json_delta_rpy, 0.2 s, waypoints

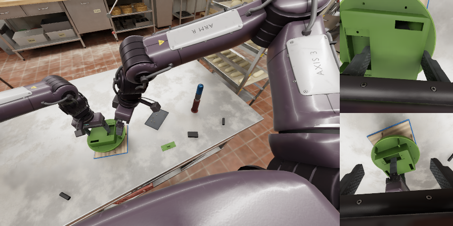R 443 58 261, 16 34 -93, -91 42 0, 110. L 519 217 115, 0 0 -100, 13 99 0, 80. Base. Head -18 53. Camera 127 -21 670, 57 -19 -80, -31 -95 0

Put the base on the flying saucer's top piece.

{"right": {"position": {"x": 0.9, "y": -0.7, "z": -0.2}}, "left": {"position": {"x": 0.0, "y": 0.3, "z": -3.2}, "rotation": {"roll": 0.7, "pitch": 0.1, "yaw": -0.1}, "grip": 0.85}, "base": {"forward": 0.2, "left": 0.3, "turn_left": -0.1}}
